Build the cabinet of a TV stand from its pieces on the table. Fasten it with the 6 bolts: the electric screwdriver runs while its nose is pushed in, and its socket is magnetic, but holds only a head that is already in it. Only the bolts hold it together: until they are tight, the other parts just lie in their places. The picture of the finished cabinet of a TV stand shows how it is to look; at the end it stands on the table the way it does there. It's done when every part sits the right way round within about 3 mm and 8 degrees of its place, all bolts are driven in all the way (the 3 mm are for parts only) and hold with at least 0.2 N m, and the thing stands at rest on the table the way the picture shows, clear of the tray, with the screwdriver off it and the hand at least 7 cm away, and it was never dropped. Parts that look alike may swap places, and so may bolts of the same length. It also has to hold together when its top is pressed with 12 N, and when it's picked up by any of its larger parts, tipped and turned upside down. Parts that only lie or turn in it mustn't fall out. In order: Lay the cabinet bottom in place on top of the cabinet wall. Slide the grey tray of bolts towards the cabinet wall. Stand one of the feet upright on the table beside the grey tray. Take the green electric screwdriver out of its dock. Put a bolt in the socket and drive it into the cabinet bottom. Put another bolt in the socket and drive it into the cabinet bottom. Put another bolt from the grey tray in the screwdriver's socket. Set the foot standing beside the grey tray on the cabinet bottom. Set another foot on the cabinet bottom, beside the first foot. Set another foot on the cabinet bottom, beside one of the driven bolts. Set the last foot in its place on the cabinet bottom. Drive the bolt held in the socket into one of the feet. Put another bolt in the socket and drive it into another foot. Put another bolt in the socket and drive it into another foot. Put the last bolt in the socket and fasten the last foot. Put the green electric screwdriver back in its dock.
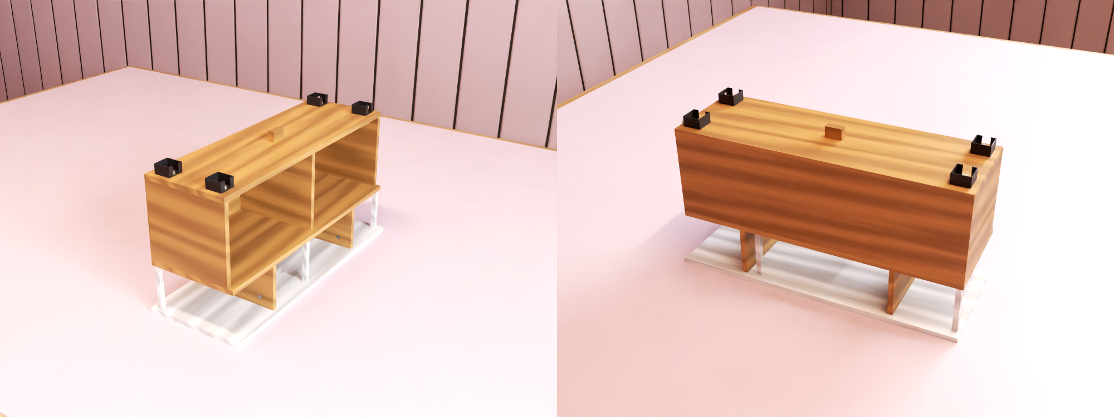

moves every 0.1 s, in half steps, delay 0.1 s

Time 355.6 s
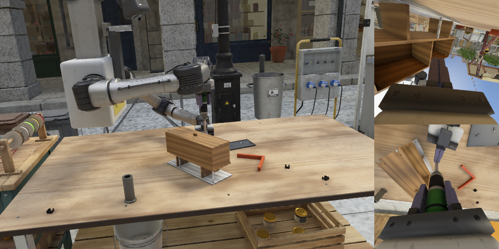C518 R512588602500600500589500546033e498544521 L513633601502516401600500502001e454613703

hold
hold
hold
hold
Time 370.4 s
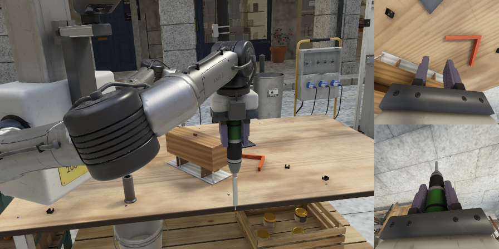C518 R522562410500600500600500505033e474531345 L539618597511598517583500445032e456545589

L485562594506506497500
L486564592506506497500
L486566589504504496500
L485568585504504496500
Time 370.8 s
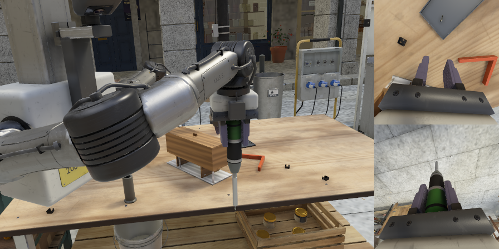C518 R522562410500600500600500505033e474531345 L535632617514597520581500441032e457548589

L485564574504504496500
L488550555504504496500
L492532534
L499516513
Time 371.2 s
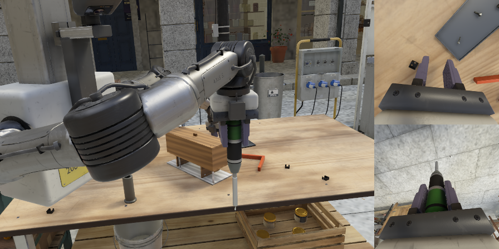C518 R522562410500600500600500505033e474531345 L531643632517596522579500439032e462553588

hold
hold
hold
hold
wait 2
